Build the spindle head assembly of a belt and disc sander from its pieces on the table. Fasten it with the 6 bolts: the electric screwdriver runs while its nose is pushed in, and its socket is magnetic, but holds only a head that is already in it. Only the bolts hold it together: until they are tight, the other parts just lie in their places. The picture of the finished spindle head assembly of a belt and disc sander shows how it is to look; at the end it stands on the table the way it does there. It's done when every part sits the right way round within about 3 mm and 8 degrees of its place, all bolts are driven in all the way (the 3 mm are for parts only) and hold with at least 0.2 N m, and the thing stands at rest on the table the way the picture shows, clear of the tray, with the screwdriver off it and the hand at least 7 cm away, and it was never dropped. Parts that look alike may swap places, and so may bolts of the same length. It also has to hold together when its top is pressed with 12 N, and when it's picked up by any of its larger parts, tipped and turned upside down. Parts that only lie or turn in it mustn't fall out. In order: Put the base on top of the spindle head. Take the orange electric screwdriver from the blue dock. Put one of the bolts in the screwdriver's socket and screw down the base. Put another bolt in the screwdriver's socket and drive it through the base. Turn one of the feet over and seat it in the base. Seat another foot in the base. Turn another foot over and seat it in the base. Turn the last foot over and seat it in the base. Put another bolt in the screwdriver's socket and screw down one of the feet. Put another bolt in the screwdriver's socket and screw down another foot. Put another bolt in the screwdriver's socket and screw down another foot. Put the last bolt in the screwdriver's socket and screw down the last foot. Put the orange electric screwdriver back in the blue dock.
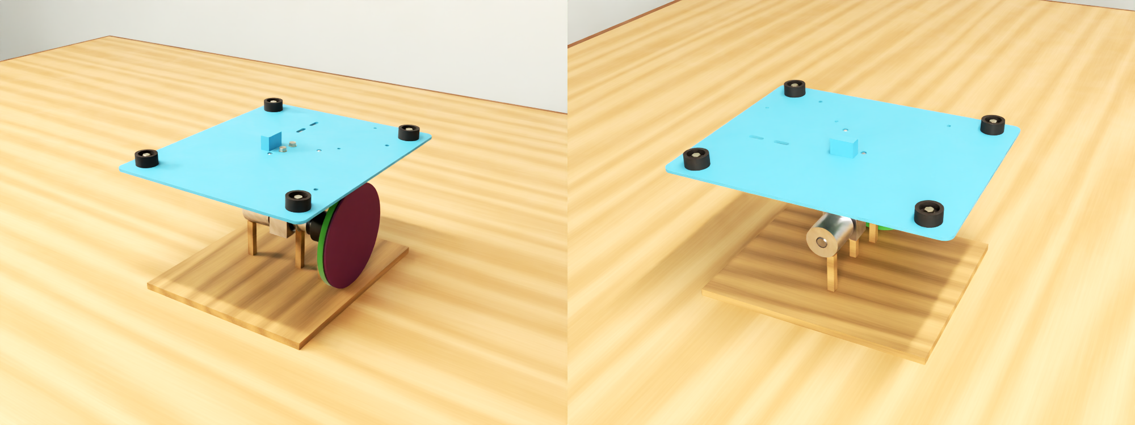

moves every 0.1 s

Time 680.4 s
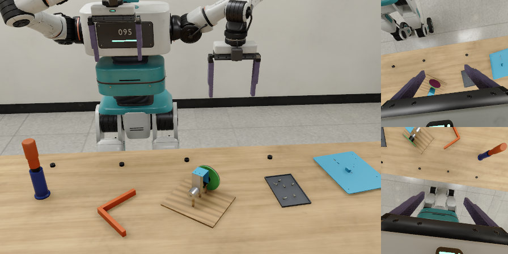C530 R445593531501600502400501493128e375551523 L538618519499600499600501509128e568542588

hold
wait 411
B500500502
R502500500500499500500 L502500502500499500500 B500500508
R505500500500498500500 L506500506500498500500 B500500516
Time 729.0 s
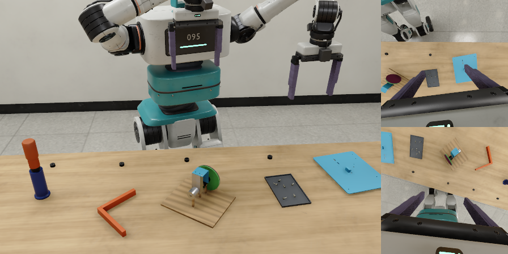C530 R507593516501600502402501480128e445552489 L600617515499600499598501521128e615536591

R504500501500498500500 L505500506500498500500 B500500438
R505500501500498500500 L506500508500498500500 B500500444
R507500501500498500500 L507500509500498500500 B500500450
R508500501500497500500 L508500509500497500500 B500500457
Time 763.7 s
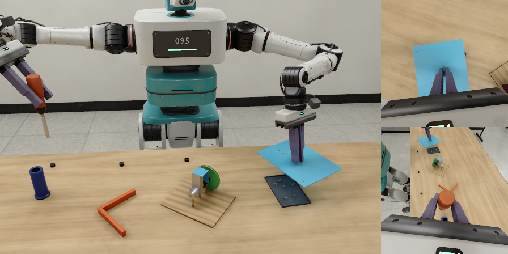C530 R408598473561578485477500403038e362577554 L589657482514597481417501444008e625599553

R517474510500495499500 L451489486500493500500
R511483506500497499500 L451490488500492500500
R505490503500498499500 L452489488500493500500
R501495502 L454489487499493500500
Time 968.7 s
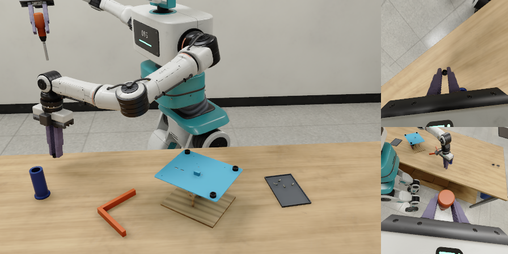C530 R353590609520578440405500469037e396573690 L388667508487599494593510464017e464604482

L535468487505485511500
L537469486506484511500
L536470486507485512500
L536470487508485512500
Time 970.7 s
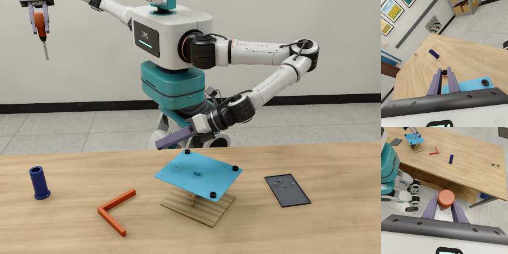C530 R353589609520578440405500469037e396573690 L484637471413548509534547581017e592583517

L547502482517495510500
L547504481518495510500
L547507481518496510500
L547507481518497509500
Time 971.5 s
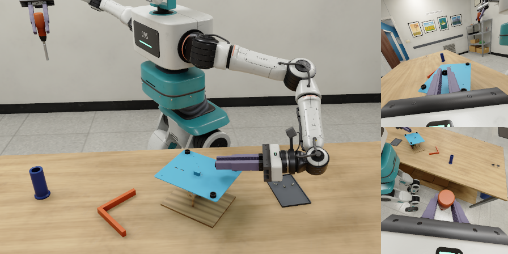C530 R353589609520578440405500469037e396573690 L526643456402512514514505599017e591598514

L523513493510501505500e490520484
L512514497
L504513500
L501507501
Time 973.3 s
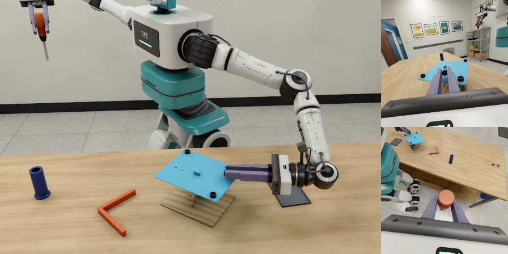C530 R353589609520578440405500469037e396573690 L531648455402508515515500599017e587605509

L500503500
L500506501
L500507501
L500505501
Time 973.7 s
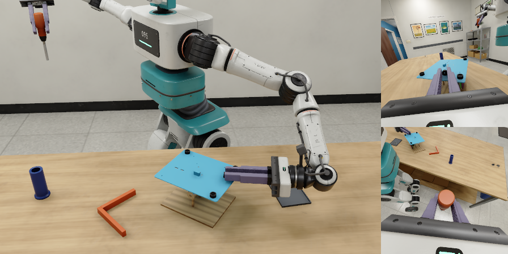C530 R353589609520578440405500469037e396573690 L531651455402508515515500599017e587606509

L500503501
L500502500501500500514
L500502500501500499511
L500502500500500499500
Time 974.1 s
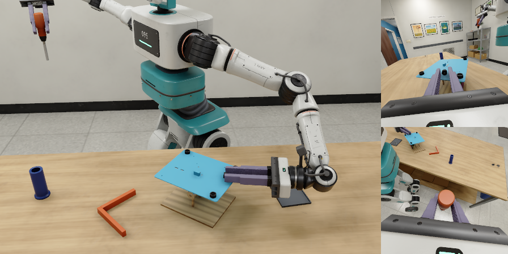C530 R353590609520578440405500469037e396573690 L531651455401508515515499599031e587607509

hold
L500500500
hold
hold
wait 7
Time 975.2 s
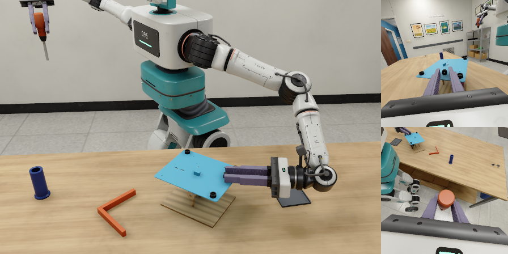C530 R353589609520578440405500469037e396573690 L531651455401508515515499599028e587607509

L500496500
L499490500500500500505
L498489501499500492500
L496491501497500482500
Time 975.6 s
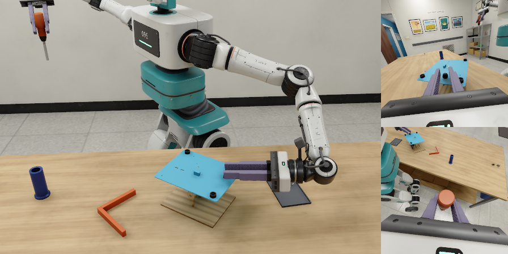C530 R353589609520578440405500469037e396573690 L530648455403517515515499599028e589602511

L496496501495500472500
L497501500494500463497
L497503500493500459500e500435511
L498504501493500459500
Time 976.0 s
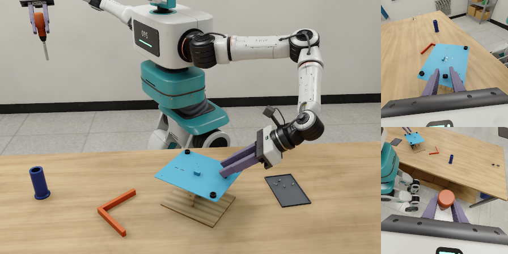C530 R353589609520578440405500469037e396573690 L528647455428569511515500599033e591576516

L500503500493500459500
L500502500493500460500e472436487
L500500500493500460500e470452481
L502497500493500460500e468466472
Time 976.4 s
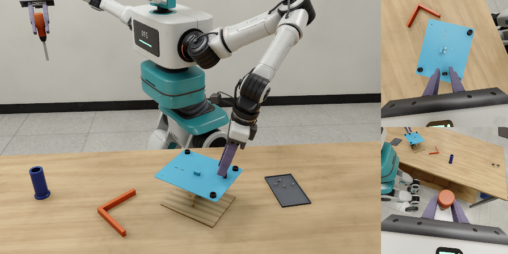C530 R353590609520578440405500469037e396573690 L527648456483599502516500599030e580549511

L503495499493500461500
L502494500493499464500
L501495501495499473500
L501496499497499483500
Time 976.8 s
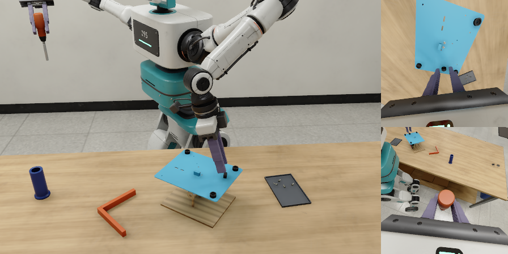C530 R353590609520578440405500469037e396573690 L528646456528596494516501599030e562539494

L501498499498500491500
hold
L500500500500500499500
hold
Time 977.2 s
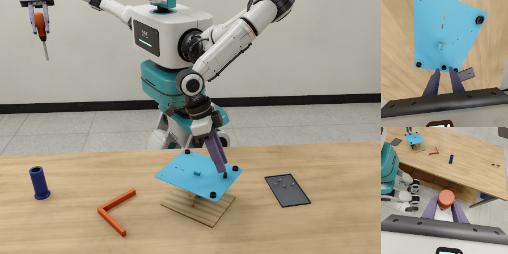C530 R353589609520578440405500469037e396573690 L528645456537593493516501599030e558539490

hold
hold
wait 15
L501501500
L501505500500502500500
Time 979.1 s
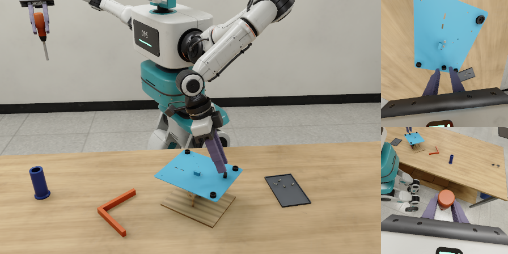C530 R353589609520578440405500469037e396573690 L528646456537593493516501599030e558539490

L501510500500504500500
L500513500500504500500
L500513500500503500500
L500511499500502500500
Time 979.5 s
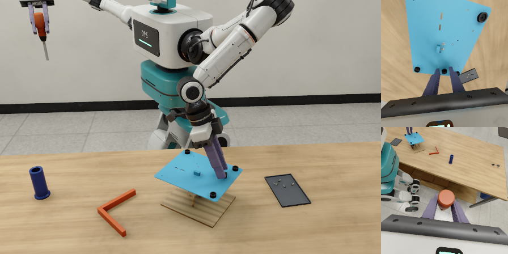C530 R353589609520578440405500469037e396573690 L528650456536593491521501598030e558541487

L500508499
hold
hold
L500500499500500501470
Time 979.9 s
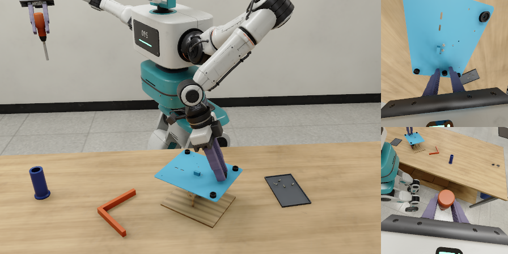C530 R353589609520578440405500469037e396573690 L528653456536593491522501598030e558542486

hold
L501500500500500500500
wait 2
L500500500
hold
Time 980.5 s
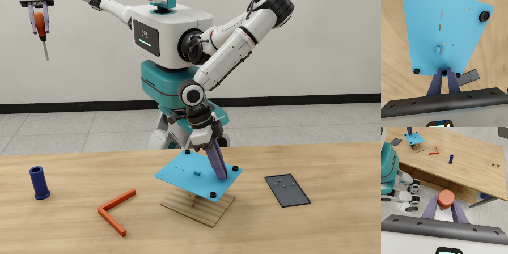C530 R353589609520578440405500469037e396573690 L528653455536593491522501598017e558542486

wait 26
L500499500
L500494500
L500487500
L500478501
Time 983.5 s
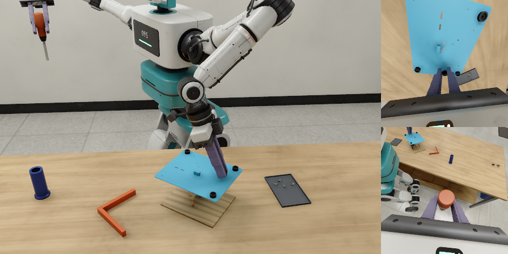C530 R353589609520578440405500469037e396573690 L528651455536593491522501598017e558541488

L500470500
L500465500
L501464500e512497517
L501473500e513505510
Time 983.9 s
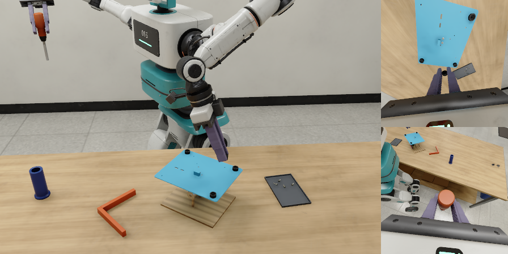C530 R353590609520578440405500469037e396573690 L528635456535593491522501598017e562536497

L500485500
L500495500
hold
Le502503499
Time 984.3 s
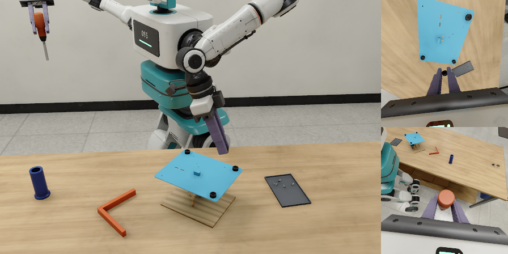C530 R353589609520578440405500469037e396573690 L528631456536593491522501598017e564537498

hold
hold
hold
hold
L500500500500500501500
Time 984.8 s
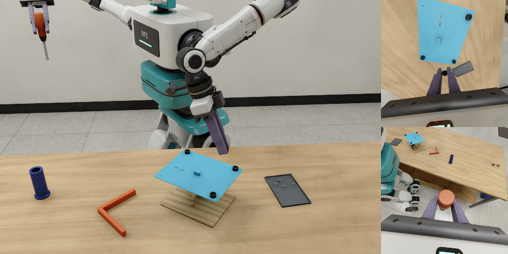C530 R353589609520578440405500469037e396573690 L528631456536593491522501598017e564538498

L500502500501499503500
L501503500501498504500e509506503
L500504500501498506500
L499505501502498509500
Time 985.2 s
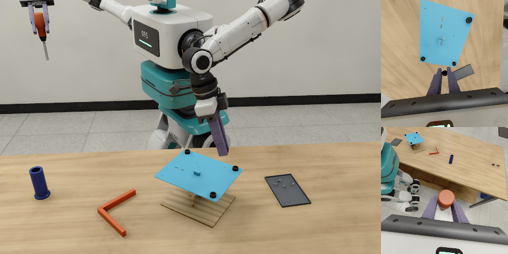C530 R353589609520578440405500469037e396573690 L528632456528596493519501598017e567540499

L498506501502498511500e517512511
L495507501503500513500
L493507501504502516500
L490507500504504519500
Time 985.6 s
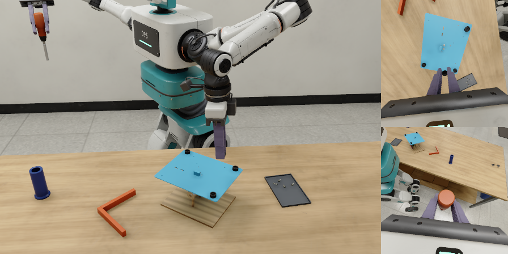C530 R353590609520578440405500469037e396573690 L526635456506600498520500598017e575546505

L486506500505507523500
L483504499507509525500
L481501499508511526500
L480499498510513526500
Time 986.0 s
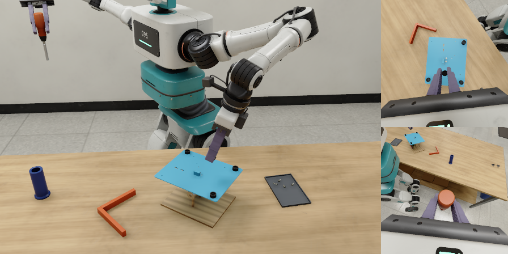C530 R353589609520578440405500469037e396573690 L518637456468594512534500594017e584558508

L480496497511514526500e502529480
L480494496512514524500
L482493494512512522500
L484491493512511519500
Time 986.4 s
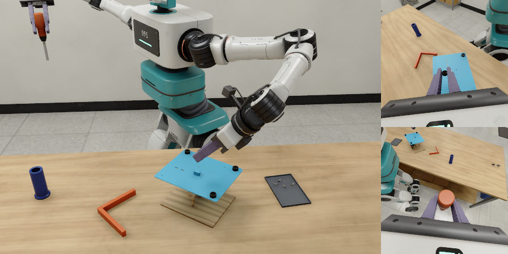C530 R353590609520578440405500469037e396573690 L510634454444575534551499586017e583571498

L485490493511509517500
L486490492510507514500
L488489491509506512500
L489489490508504511500e482516478
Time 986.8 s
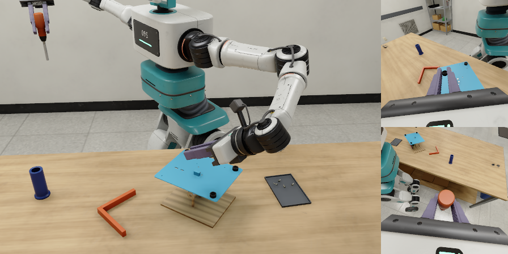C530 R353589609520578440405500469037e396573690 L504629450434554552561499579017e575578485

L490490490507503509500
L492491491506502507500
L493491492505501506500
L495493493504501504500
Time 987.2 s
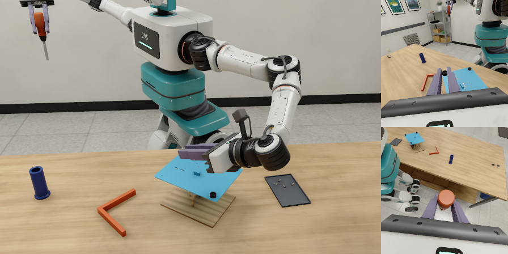C530 R353589609520578440405500469037e395574689 L500625445430539559564499577017e568583478

L497495495502501503500
L498498497501500502500
L499499499
hold
hold
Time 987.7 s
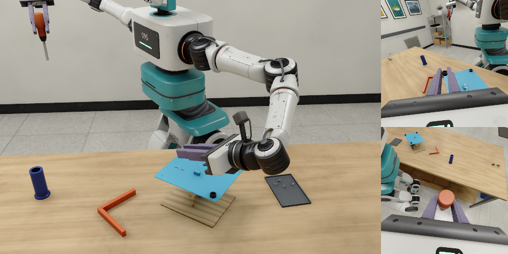C530 R353589609520578440405500469037e395574689 L499624444429537560564500577017e566584476

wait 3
L498503502
L495507504
L489515510
L482525517
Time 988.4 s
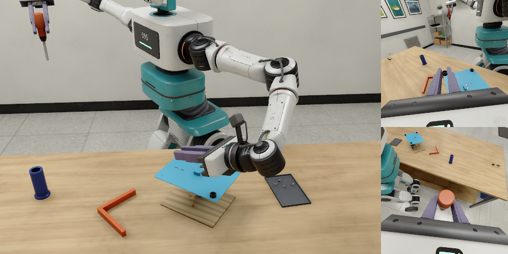C530 R353589609520578440405500469037e395574689 L496628446429537560564500577017e567584476

L477531522
L474533524500500500500
L478531521
L485528514
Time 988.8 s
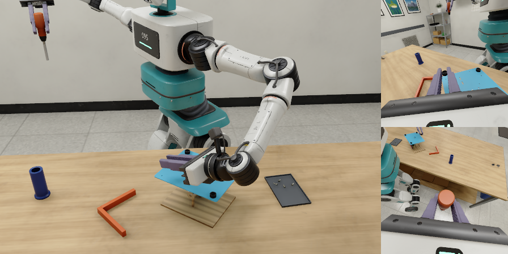C530 R353589609520578440405500469037e395574689 L487640455429537560565499576017e566584476

L491523507
L496517503
L499510500
L500504499
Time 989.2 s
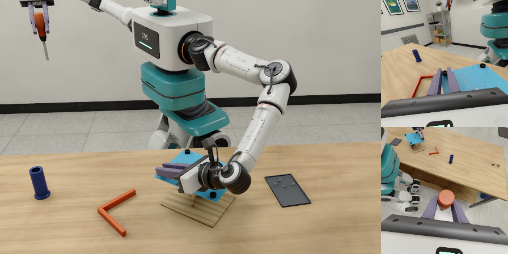C530 R353589609520578440405500469037e395574689 L483649458429537560564500577017e564586474

hold
hold
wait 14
L500503499
L500505498
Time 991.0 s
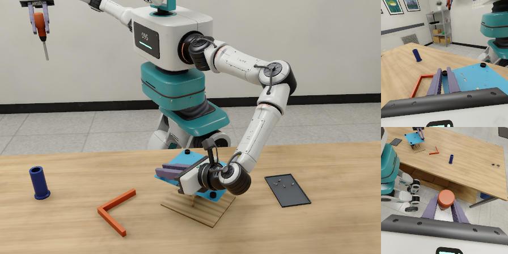C530 R353589609520578440405500469037e395574689 L483650458429537560564500577017e563586474

L500505499
L500503500
hold
L500501500500500500515
L500501500500500500511
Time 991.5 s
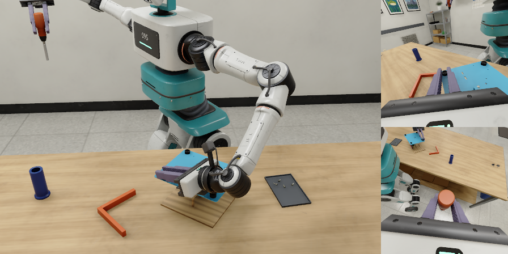C530 R353589609520578440405500469037e395574689 L483651458429537560564500577017e562587473

hold
hold
L501501500
hold
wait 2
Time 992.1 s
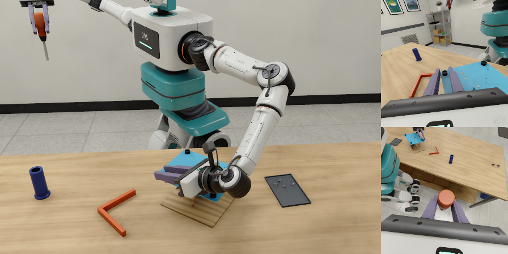C530 R353589609520578440405500469037e395574689 L483651457429537560564499577028e562587473

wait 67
L500498500
L500492500
L500483500
L500473499
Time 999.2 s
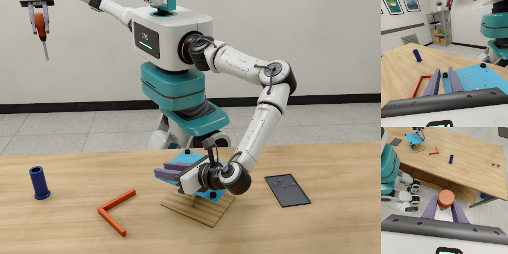C530 R353589609520578440405500469037e395574689 L483649457429537560564499577028e564586474

L500470499
L499476500
L500485500
L500493500
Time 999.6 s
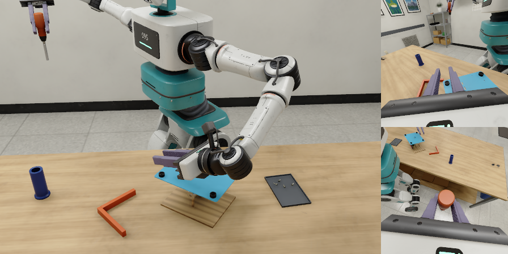C530 R353589609520578440405500469037e395574689 L483637457429537560564499577028e567583477

hold
hold
hold
hold
R500499499 L501500500 B500500503
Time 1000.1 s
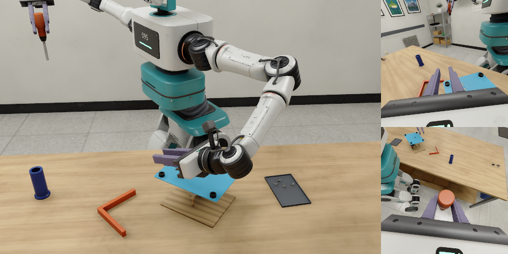C530 R353589609520578440405500469037e395574689 L483637457429537560564499577028e567583477

R500499495500499500500 L505500499500499500500 B500500511
R499499489500498500500 L511501499500498500500 B500500520
R499499484500497500500 L516501499500497500500 B500500529
R499500482500496500500 L517500500500496500500 B500500537
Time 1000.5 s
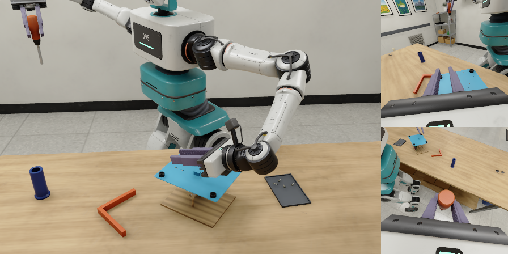C530 R352589594526577443409501459037e388572681 L498637457423537552556499583028e576582483

R499500482500496500500 L518500500500496500500e510498511 B500500545
R500499482500497501500 L517500501500497500500 B500500552
R502499483500497501500 L516500502500497500500 B500500559
R503498485500497500500 L514500502500497500500 B500500565
